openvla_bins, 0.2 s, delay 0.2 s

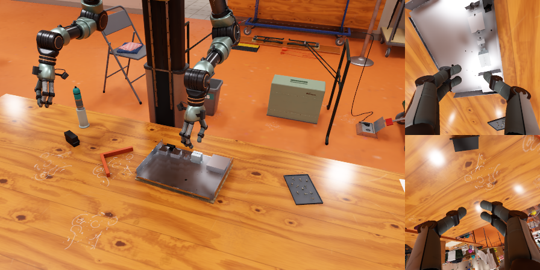R -613 -123 1240, -20 97 14, 72 25 -65, 24, tips 0 -19 143, 12 22 145, -12 22 145. L -31 23 1200, -5 90 44, 66 -30 69, 40, tips 0 29 145, 12 -28 147, -12 -28 146. Base. Camera 827, 2 -82 -57

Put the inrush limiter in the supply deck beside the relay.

134 138 141 134 176 136 81 128 128 128 128 128 128 128 128 128 124 121 110 111 160 144 81 128 128 128 128 128 128 128 128 128 128 128 128
